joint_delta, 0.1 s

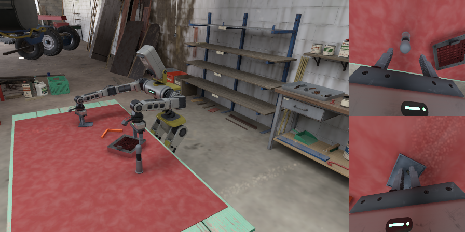R joints 73 37 -71 44 -105 86 -9, 578 -379 25, 0 0 -100, 24 -97 0, 16. L joints 119 57 -116 67 -76 95 0, 494 451 225, 0 0 -100, -10 -99 0, 70. Torso joints 332. Base. Camera 1048 1488 894, -57 -72 -40, -79 61 3

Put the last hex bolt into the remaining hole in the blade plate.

R494496501489498492520500 B500500500
